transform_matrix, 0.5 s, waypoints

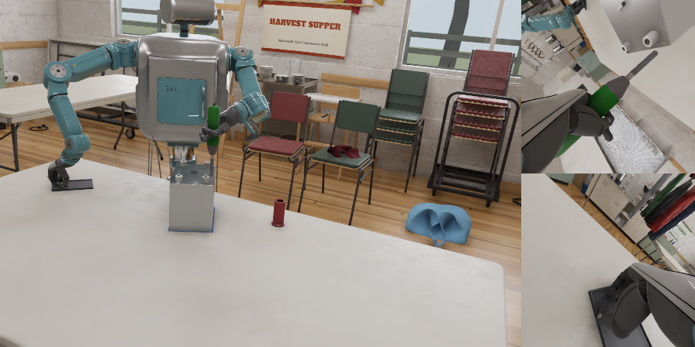R 356 -444 762, 0 0 -100, -60 -80 0, 3, tips 18 34 107, 18 60 108, 7 44 74. L 747 130 1099, 97 -17 -17, 19 97 16, 0, tips 18 -62 117, 22 -68 124, 5 -38 120. Base. Camera 2086 132 1459, -94 10 -33, 9 99 7
right matrix: 0.803 -0.596 -0.002 0.356 -0.596 -0.803 0.001 -0.444 -0.002 0.001 -1.000 0.762; gripper: 0.003; thumb: 0.018 0.034 0.107; index: 0.018 0.060 0.108; middle: 0.007 0.044 0.074
left matrix: -0.137 0.195 0.971 0.747 0.189 0.968 -0.167 0.130 -0.972 0.161 -0.169 1.099; gripper: 0.000; thumb: 0.018 -0.062 0.117; index: 0.022 -0.068 0.124; middle: 0.005 -0.038 0.120
base: 0.000 0.000 0.000

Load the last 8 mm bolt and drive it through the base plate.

right matrix: 0.803 -0.596 -0.002 0.356 -0.596 -0.803 0.001 -0.443 -0.002 0.000 -1.000 0.759; thumb: 0.018 0.035 0.106; index: 0.019 0.060 0.108; middle: 0.007 0.044 0.075
left matrix: -0.143 0.196 0.970 0.747 0.189 0.968 -0.167 0.130 -0.972 0.159 -0.175 1.099; thumb: 0.022 -0.079 0.107; index: 0.020 -0.051 0.118; middle: 0.005 -0.033 0.117
